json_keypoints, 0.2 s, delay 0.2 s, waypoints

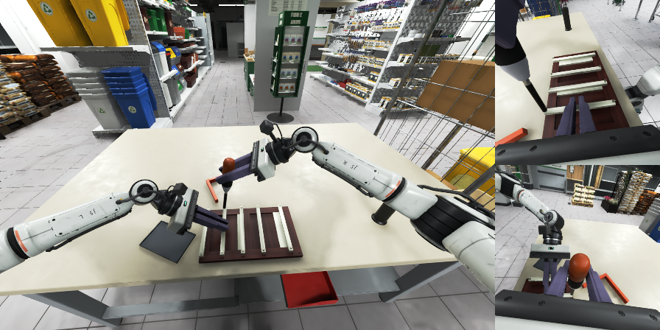R 545 45 194, 15 84 -51, 99 -17 2, 35. L 471 51 38, 0 -75 -66, -100 0 0, 8. Base. Head -4 38. Camera 155 -6 532, 79 -5 -61, -7 -100 0
{"right": {"points": [526.5, -56.4, 256.1, 517.2, 49.5, 193.9, 571.9, 40.4, 194.9]}, "left": {"points": [471.4, 141.9, 116.6, 457.0, 51.4, 37.8, 485.2, 51.3, 37.9]}, "base": [0.0, 0.0, 0.000], "head": [-0.068, 0.662]}

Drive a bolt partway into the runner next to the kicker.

{"right": {"points": [529.7, -43.0, 261.8, 536.8, 56.7, 194.6, 556.9, 53.3, 194.8]}, "left": {"points": [469.5, 141.7, 111.6, 455.0, 52.6, 31.1, 484.1, 52.7, 31.0]}, "base": [0.0, -0.1, 0.000], "head": [-0.073, 0.662]}
